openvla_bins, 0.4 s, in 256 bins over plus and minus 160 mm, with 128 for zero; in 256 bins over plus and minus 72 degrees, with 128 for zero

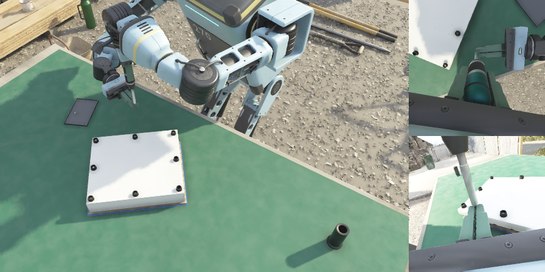R -256 -118 1308, 65 67 -36, -75 50 -43, 2. L -249 -206 1192, -1 65 76, -35 -72 60, 31. Base. Camera 1819, 0 -65 -76

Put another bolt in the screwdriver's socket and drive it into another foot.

128 128 128 128 128 128 0 128 131 131 128 128 128 0 128 128 128
